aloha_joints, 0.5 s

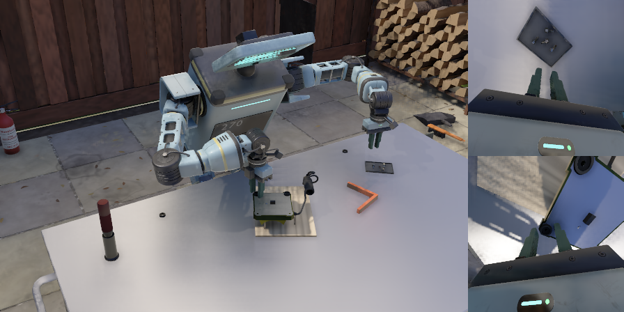R joints 106 35 -76 119 82 -100 -17, 424 -119 109, 0 0 -100, 98 17 0, 32. L joints 142 99 -116 121 -95 88 12, 346 494 90, -1 0 -100, -17 -98 1, 18. Torso joints 361. Base. Camera 1717 -903 1170, -75 40 -52, 48 88 0
[2.486, 1.729, -2.025, 2.106, -1.655, 1.543, 0.215, 0.17, 1.845, 0.604, -1.332, 2.084, 1.429, -1.745, -0.305, 0.30, 0.361, 0.000, 0.000, 0.000]

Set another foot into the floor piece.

[2.494, 1.732, -2.014, 2.109, -1.650, 1.556, 0.214, 0.17, 1.895, 0.823, -1.268, 2.180, 1.540, -1.768, -0.300, 0.30, 0.357, 0.000, 0.000, 0.000]
